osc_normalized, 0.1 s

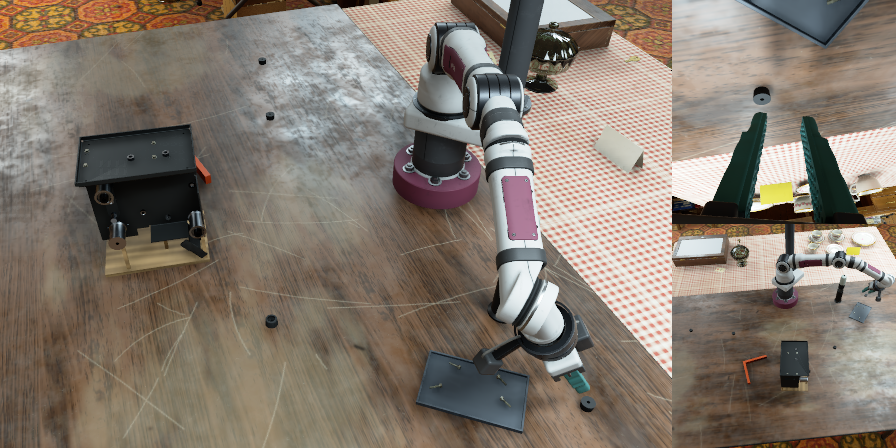R 405 326 68, -42 35 -84, -81 -56 18, 30. Camera 1024 250 795, -68 -31 -66, -42 91 1

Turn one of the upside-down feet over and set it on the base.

[0.004, 0.041, -0.027, 0.039, -0.061, 0.115, 0.26]
